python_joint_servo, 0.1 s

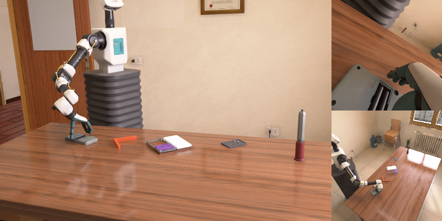R joints 5 52 69 86 -98 -115, 284 -498 39, -1 1 -100, -14 99 1, 96, tips 15 -12 123, 21 106 124, 4 106 125, -12 107 122, -28 103 103. Torso joints 405. Base. Camera 1992 -1517 653, -68 69 -25, 72 70 -4
arm.servo_j([0.083, 0.903, 1.200, 1.502, -1.702, -2.008])
arm.gripper.move(0.096)
arm.move_thumb(0.015, -0.012, 0.123)
arm.move_index(0.021, 0.106, 0.124)
arm.move_middle(0.004, 0.106, 0.125)
arm.move_ring(-0.012, 0.107, 0.122)
arm.move_little(-0.028, 0.103, 0.103)
torso.move(0.405)
base.move(0.000, 0.000, 0.000)

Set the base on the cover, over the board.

arm.servo_j([0.102, 0.873, 1.159, 1.463, -1.700, -2.038])
arm.move_ring(-0.012, 0.106, 0.122)
arm.move_little(-0.028, 0.104, 0.103)
